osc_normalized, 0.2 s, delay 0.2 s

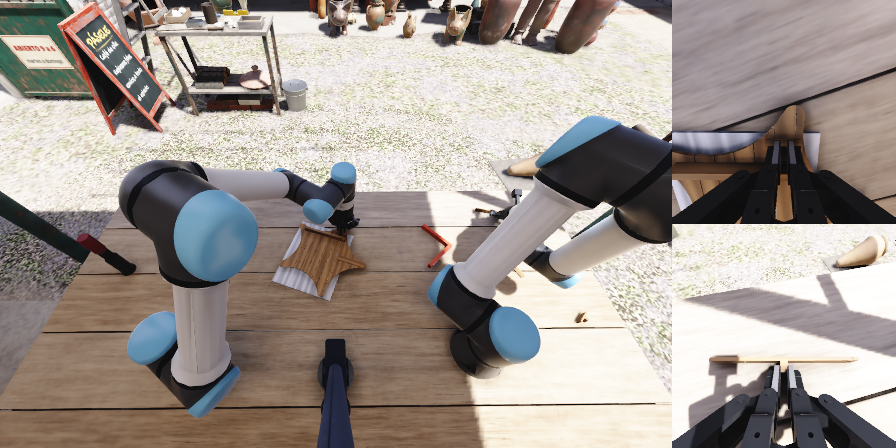R 547 -660 28, 60 -14 -79, -23 -97 0, 7. L 475 -27 51, 1 0 -100, -33 -94 -1, 7. Camera -87 -1 855, 59 0 -81, -1 -100 0

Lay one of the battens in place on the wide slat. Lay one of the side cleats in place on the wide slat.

[0.000, 0.000, 0.000, 0.000, 0.000, 0.000, 1.00, 0.000, 0.004, -0.006, 0.000, 0.000, 0.000, 1.00]
